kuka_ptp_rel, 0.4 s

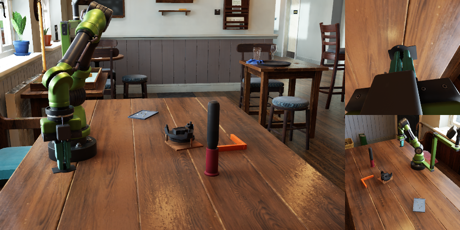R joints 33 29 -63 114 13 66 -58, 30 -366 112, -1 0 -100, -95 -30 1, 7. Camera 201 -1313 489, 12 96 -26, 99 -12 0

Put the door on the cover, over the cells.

PTP_REL {A1 -16.02, A2 -0.19, A3 -2.54, A4 -0.82, A5 -1.01, A6 2.43, A7 13.47}
GRIP(4.2)
